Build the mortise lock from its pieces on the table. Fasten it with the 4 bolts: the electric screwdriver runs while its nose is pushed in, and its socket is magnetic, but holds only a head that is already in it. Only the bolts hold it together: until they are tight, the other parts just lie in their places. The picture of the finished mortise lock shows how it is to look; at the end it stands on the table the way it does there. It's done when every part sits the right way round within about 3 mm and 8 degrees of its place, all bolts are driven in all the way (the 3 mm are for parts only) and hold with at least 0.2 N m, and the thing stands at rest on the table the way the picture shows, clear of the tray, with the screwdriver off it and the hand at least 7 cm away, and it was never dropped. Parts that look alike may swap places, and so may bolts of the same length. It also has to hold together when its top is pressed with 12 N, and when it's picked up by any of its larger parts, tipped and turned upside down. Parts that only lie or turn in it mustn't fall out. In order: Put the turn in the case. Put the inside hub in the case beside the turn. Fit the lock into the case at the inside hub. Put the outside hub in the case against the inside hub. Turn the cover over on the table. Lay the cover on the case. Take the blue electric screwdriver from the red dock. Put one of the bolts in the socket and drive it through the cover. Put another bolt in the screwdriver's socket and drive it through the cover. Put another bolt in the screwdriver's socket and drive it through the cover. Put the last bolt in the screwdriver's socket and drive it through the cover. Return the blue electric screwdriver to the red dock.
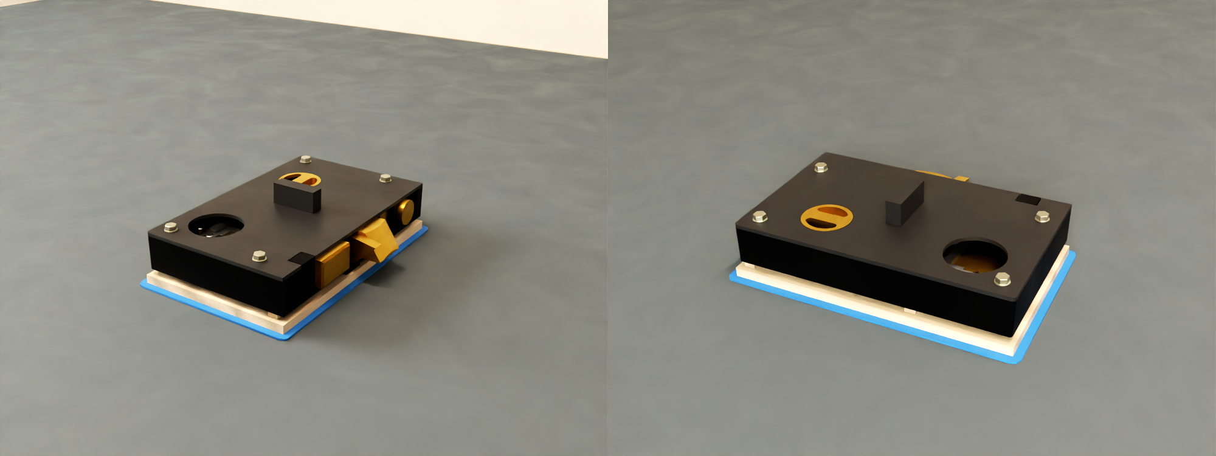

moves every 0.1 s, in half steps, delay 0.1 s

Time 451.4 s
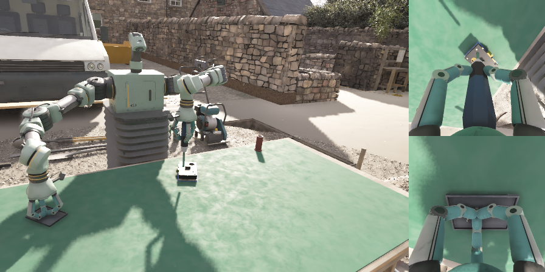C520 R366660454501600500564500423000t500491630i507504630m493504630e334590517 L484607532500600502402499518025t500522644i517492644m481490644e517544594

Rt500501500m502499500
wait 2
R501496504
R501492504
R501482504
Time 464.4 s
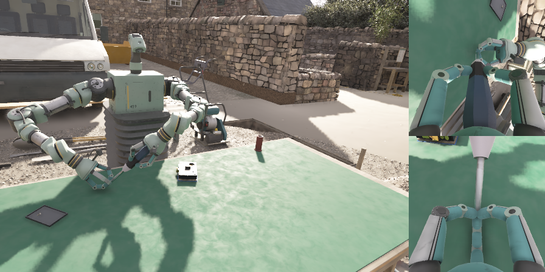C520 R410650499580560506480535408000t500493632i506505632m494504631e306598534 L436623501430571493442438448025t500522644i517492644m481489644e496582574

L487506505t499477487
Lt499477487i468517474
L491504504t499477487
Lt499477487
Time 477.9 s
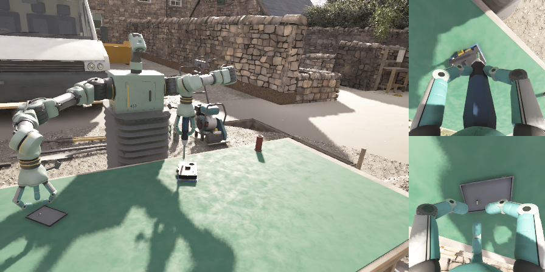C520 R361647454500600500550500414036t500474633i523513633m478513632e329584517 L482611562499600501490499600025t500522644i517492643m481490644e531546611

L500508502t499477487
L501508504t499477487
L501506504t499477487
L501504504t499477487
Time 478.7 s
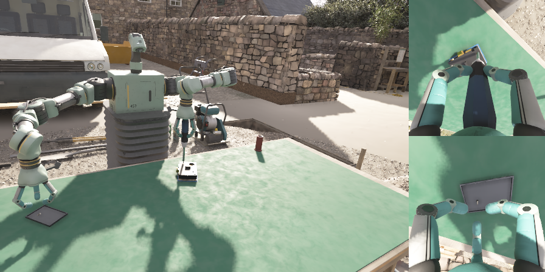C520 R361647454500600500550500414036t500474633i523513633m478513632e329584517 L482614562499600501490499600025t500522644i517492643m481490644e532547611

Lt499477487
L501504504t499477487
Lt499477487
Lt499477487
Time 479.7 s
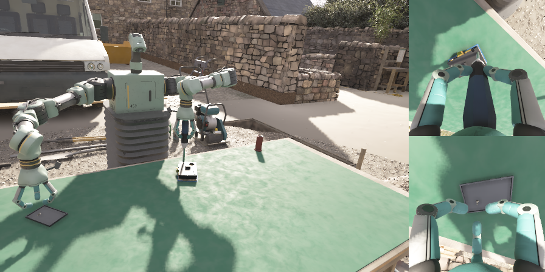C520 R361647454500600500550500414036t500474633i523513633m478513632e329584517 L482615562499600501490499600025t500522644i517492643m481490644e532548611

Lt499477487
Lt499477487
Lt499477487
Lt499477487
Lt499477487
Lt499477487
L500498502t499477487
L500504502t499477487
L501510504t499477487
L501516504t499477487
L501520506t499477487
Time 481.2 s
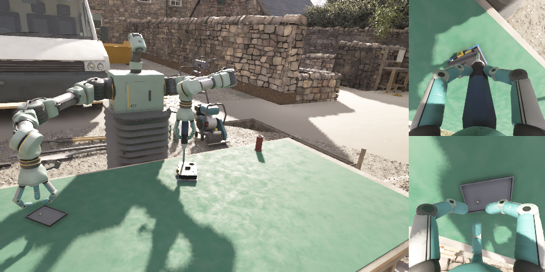C520 R361647454501600500550500414036t500474633i523513633m478513632e330584517 L481616562499600499490501600025t500522644i516492643m480490644e532549611

L503534504
hold
hold
hold
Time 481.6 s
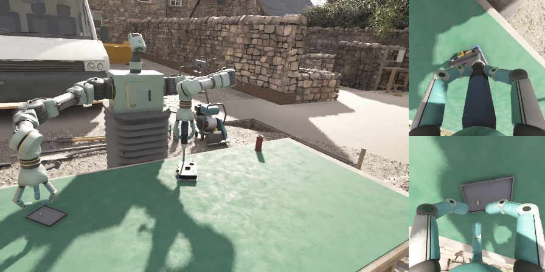C520 R361647454500600500550500414036t500474633i523513633m478513632e330584517 L481617562499600499490501599025t500522644i515492643m479491644e532549611

hold
hold
hold
hold
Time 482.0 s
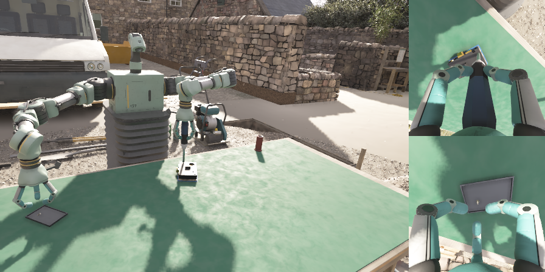C520 R361647454500600500550500414036t500474633i523513633m478513632e330584517 L481617562499600499490501600025t500522644i515493643m479491644e532549611

hold
hold
hold
hold
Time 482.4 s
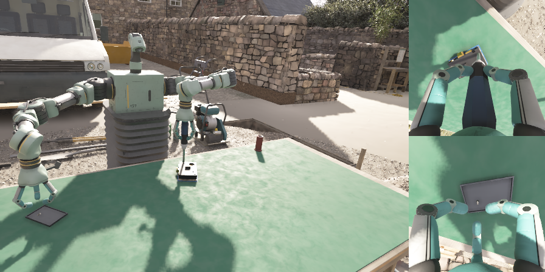C520 R361647454500600500550500414036t500474633i523513633m478513632e330584517 L481617562499600499490501600025t500522644i515493643m479490644e532550611

hold
hold
hold
hold
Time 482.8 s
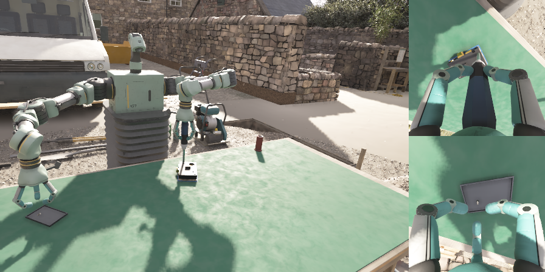C520 R361647454500600500550500414036t500474633i523513633m478513632e330584517 L481617562499600499490501600025t500522644i516493643m480490644e532550611

hold
hold
hold
hold
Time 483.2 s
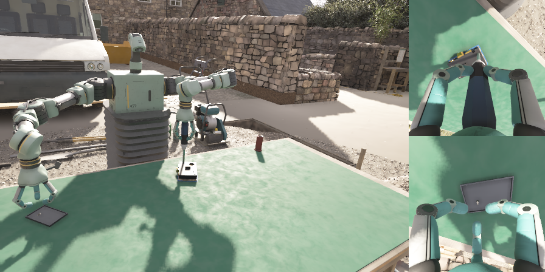C520 R361647454500600500550500414036t500474633i523513633m478513632e330584517 L481617562499600499490501600025t500522644i516494643m480490644e532550611

hold
hold
hold
hold
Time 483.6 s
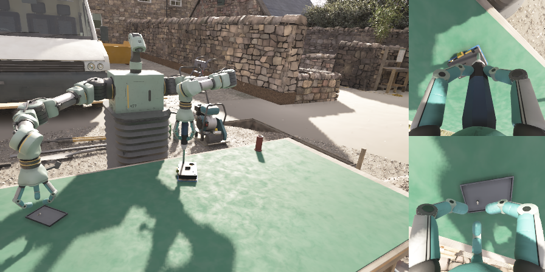C520 R361647454500600500550500414036t500474633i523513633m478513632e330584517 L481617562499600499490501599025t500522644i514492642m477492644e532550611

Lm538515474
L507526505502502498500
hold
hold
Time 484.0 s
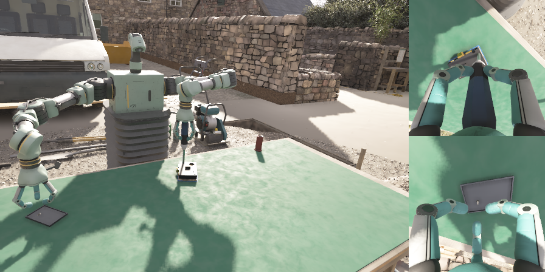C520 R361647454500600500550500414036t500474633i523513633m478513632e330584517 L481617562499600499490501600025t500522644i515494642m479490644e532550611

hold
L503526506
L503528506t500483492i479510487m525513486
Lt500496499i494503498m507503498
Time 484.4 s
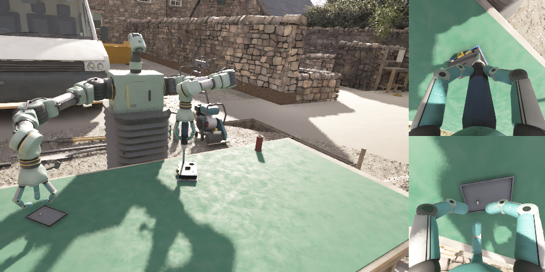C520 R361647454500600500550500414036t500474633i523513633m478513632e330584517 L481617562499600499490501600025t500522644i515494642m479490644e532550611

Lt500501500i501500500m499500500
Lt500502500i501499500m498499500
Lt500503500i502498500m498498500
Lt500503500i503498500m497498500
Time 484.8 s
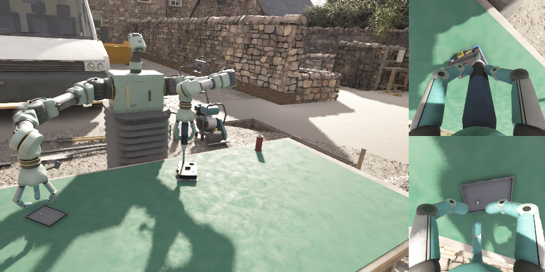C520 R361647454500600500550500414036t500474633i523513633m478513632e330584517 L481617562499600499490501600030t500525644i518493643m477489644e532550611

Lt500503500
Li504497500
Lt500503501i506495502m498498501
Lt500503502i507494503m498497502
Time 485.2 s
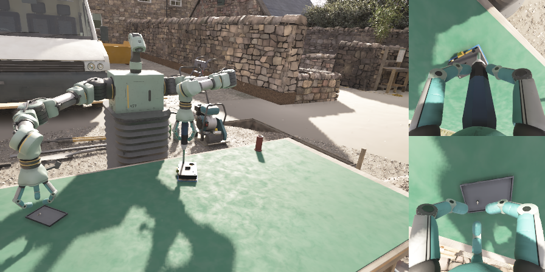C520 R361647454500600500550500414036t500474633i523513633m478513632e330584517 L481617562499600499490501600037t500528644i521491643m475487645e532550611

Lt500504502i506495503m497497502
L505528507504500497500i504496502
L506528509506500497500t500501500i500499500m501500500
L508528509505500495500t500493498i490505497m510505497
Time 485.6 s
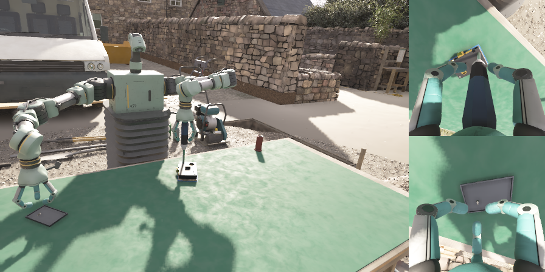C520 R361647454500600500550500414036t500474633i523513633m478513632e330584517 L482617562500600499490501600048t500532646i528485646m472485647e532549610

L508528509505500495500t500484495i480511492m520511492
L505528507t500475489i470517483m530517482
Lt500470484i466519474m534519474
Li467518475m532519475
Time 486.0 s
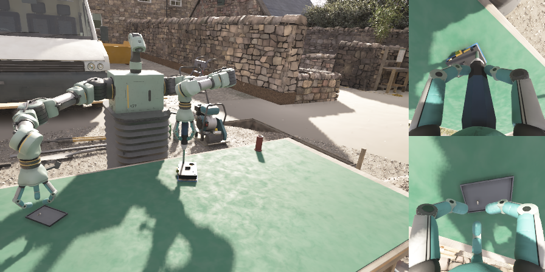C520 R361647454500600500550500414036t500474633i523513633m478513632e330584517 L482618562503600500491500600027t500523644i518490643m482490643e531549610

Lt500473485
hold
hold
hold
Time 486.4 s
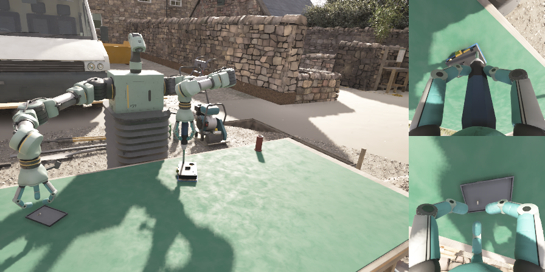C520 R361647454500600500550500414036t500474633i523513633m478513632e330584517 L482618562502600500490500600026t500522644i518490643m482490643e531549610

hold
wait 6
L505526505
L505522507
L505514507
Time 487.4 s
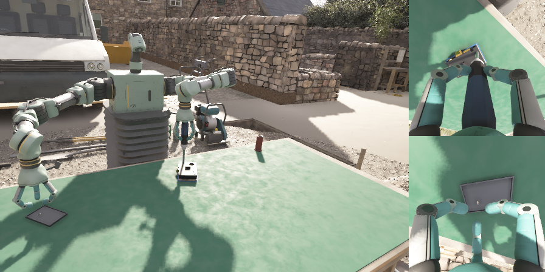C520 R361647454500600500550500414036t500474633i523513633m478513632e330584517 L482618562502600500490500600026t500522644i518490643m482490643e531549610

L505506507
L503500506
L503494506i467518475
L501492506
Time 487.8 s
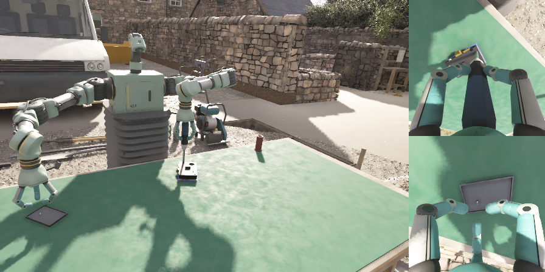C520 R361647454500600500550500414036t500474633i523513633m478513632e330584517 L482617562502600501491499600026t500522644i518490643m483489643e532548610

L501492506
L501490506
L503488504
L503482504
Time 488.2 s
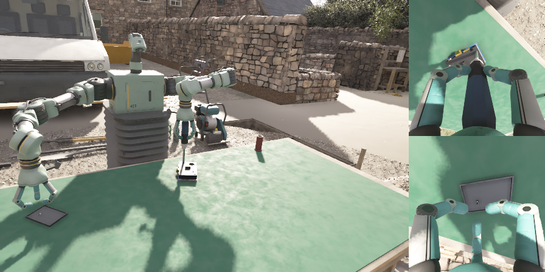C520 R361647454500600500550500414036t500474633i523513633m478513632e329584517 L482616562502600501491499600026t500522644i518490644m483489644e531547610

L501472504
L501462504
L499458504
L500462502
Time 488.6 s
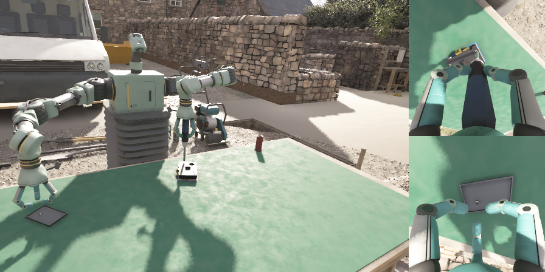C520 R361647454500600500550500414036t500474633i523513633m478513632e329584517 L483612563503600501490499600026t500522644i518490644m482489644e531544611

L500466502
L500478502
hold
hold
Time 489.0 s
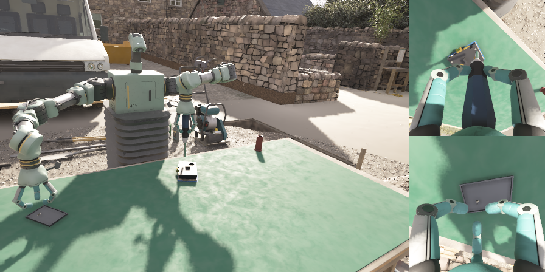C520 R361647454500600500550500414036t500474633i523513633m478513632e329584517 L483608562503600501490499600026t500522644i518490644m482489644e530542612

L501494504
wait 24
Lm532520474
hold
hold
Li467517474
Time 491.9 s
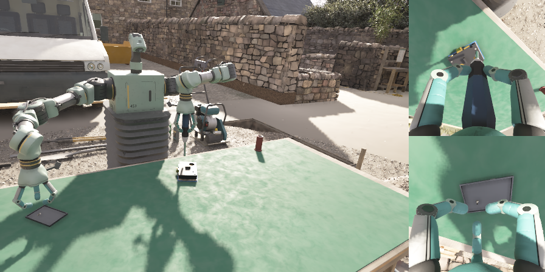C520 R361647454500600500550500414036t500474633i523513633m478513632e329584517 L483607562503600501490499600026t500522644i518490644m482489644e530542612

hold
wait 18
Lm533519474
hold
hold
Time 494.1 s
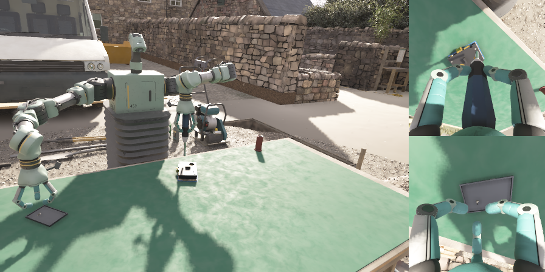C520 R361647454500600500550500414036t500474633i523513633m478513632e329584517 L483607562503600501490499600026t500522644i518490644m482489644e530542612

Li467518474
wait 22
Li467517474
Lm532520473
hold
hold
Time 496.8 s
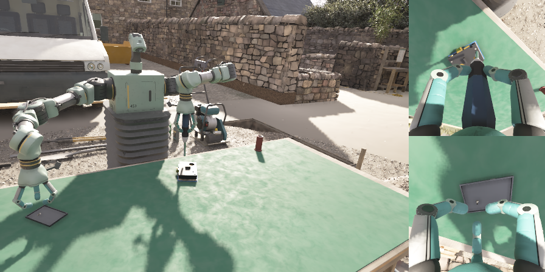C520 R361647454500600500550500414036t500474633i523513633m478513632e329584517 L483607562503600501490499600026t500522644i518490644m482489644e530542612

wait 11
Rt500505500i496498500m503498500 Lt500475485
R501504504m504497500 Li467518474
R501512504t500505500i496498500
R501526504t500504500i496498500m504498500 Lm533519473
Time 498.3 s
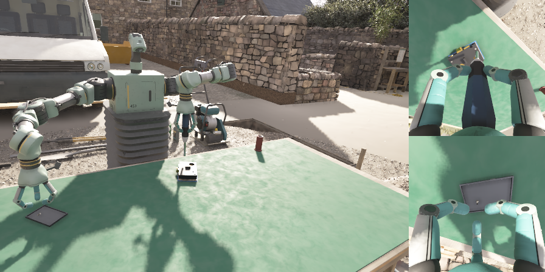C520 R361648454500600500550500414029t500478633i520511633m480511633e330585517 L483607562503600501490499600026t500522644i518490644m482490644e530542612

R502536502i496498500m504498500
R503540504t500503500
R501536504t500500499i498499499m502499499
R499526504t500503498i495497497m504497497
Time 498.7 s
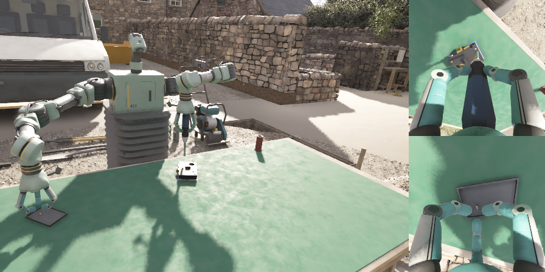C520 R362654454500600500550500414020t500482633i516509632m484509632e331588518 L483607562503600501490499600026t500522644i518490644m482489644e530542612

R498520502t500502499i496498498m504498498
R500510502t500502499i497498498
R501506504t500502499i498499499m503499499
Ri498499499
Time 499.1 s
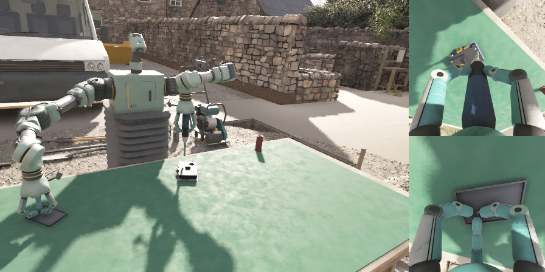C520 R361658454500600500550500414013t500484631i512507630m488507630e331590518 L483607562503600501490499600026t500522644i518490644m482489644e530542612

Ri498499500m502499500
Rt500501500
Rt500501501
Rt500502500i499499500m501499500
Rt500502500i498499500m501499500
Rm502499500
Rt500502500i498499500
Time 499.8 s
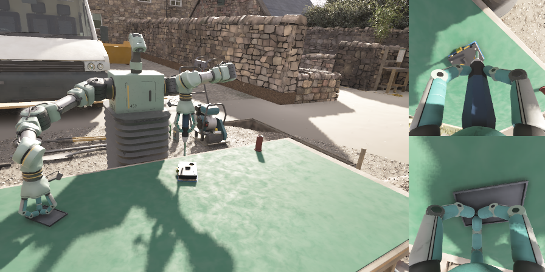C520 R361659454500600500550500414006t500488631i508505630m491505630e331590518 L483607562503600501490499600026t500522644i518490644m482489644e530542612

Rm502499500
Rt500502500
Ri498499500
Ri499499500
Rt500501500i498499499m502499499 Lt500475486
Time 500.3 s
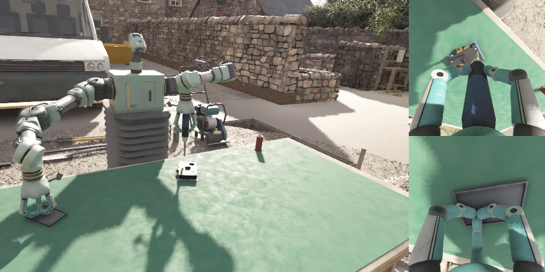C520 R361658454500600500550500414002t500490631i507504630m492504630e331590518 L483607562503600501490499600026t500522644i518490644m482489644e530542612

Rt500501500i498499499
Rt500501500m502499499
Rt500501500m502499499
Rt500501500 Li467517474
